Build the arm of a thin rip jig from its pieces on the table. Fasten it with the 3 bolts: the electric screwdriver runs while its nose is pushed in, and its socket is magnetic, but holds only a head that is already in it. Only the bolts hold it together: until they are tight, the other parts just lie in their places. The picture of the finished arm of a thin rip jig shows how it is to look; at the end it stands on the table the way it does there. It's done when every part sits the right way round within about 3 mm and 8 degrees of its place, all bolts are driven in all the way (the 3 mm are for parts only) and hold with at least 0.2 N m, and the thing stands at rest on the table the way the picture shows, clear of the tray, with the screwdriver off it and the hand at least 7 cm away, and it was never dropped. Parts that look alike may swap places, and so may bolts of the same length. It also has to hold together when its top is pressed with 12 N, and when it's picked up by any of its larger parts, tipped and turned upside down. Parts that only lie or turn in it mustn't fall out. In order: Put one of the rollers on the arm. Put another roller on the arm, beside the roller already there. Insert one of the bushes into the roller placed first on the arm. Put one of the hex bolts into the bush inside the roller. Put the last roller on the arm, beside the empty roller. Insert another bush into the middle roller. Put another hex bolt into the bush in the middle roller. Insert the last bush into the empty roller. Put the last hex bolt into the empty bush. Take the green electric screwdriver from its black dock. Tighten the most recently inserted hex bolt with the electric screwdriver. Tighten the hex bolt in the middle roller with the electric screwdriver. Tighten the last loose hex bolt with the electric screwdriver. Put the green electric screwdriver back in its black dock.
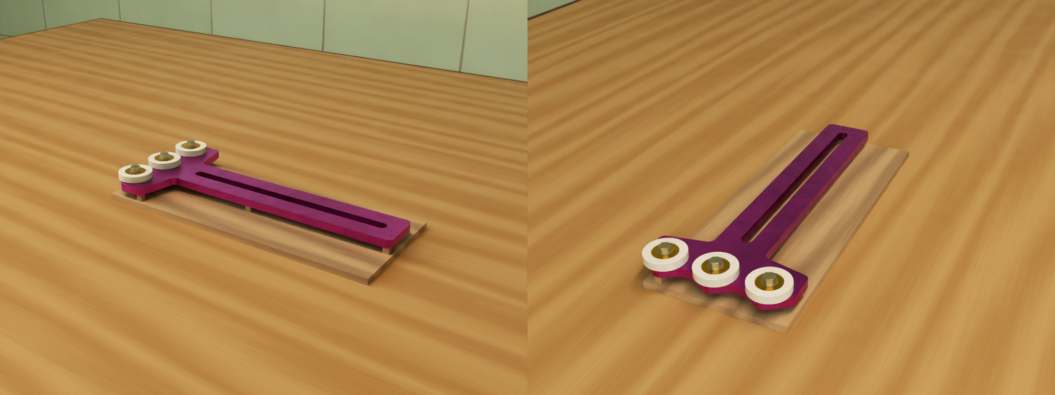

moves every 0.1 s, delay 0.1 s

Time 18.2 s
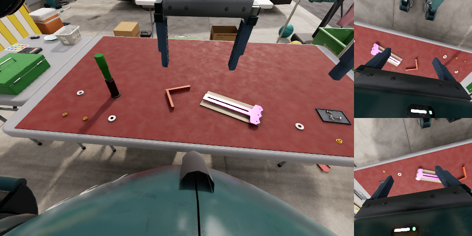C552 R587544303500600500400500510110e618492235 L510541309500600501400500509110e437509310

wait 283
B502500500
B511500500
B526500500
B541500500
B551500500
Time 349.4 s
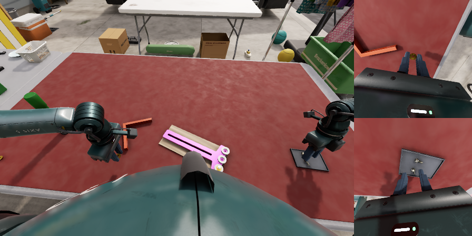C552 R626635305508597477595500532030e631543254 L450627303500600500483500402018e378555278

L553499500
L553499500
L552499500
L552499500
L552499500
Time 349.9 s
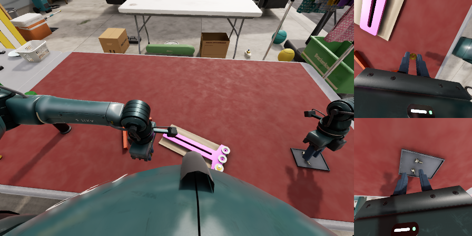C552 R626634306508597477595500532030e631543254 L478626303500600500483500402018e401562300

L552499501
L552499501
L551498500
L552497500
L551498501
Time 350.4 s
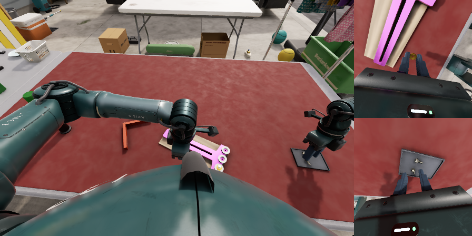C552 R625634306508597477595500532030e631543254 L507625304500600499483499402018e429567311

L552499501
L551499502
L549499502
L543500502
L536500502
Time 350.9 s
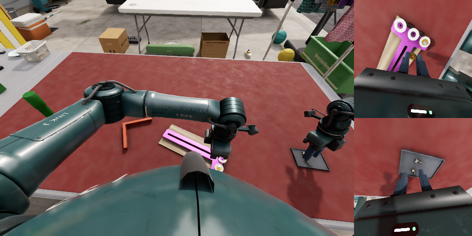C552 R625634306508597477595500532030e631543254 L534625304500600499483499402018e457567311

L524503501
L512508500
L504508500
hold
hold
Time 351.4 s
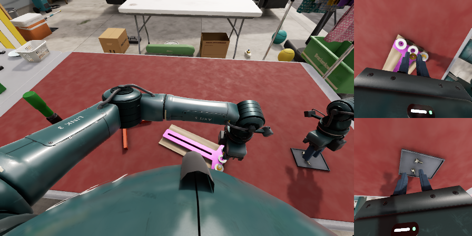C552 R626634306508597477595500532030e631543254 L544627305500600500483500402018e468568308

hold
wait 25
L500506500
L499514500
L498516500
L499513500
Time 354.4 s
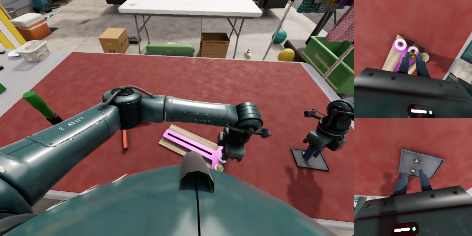C552 R625634306508597477595500532030e631543254 L543630305500600500483500402018e468569307

L500509500
L501505500
L501503500
L500502500
L500502500
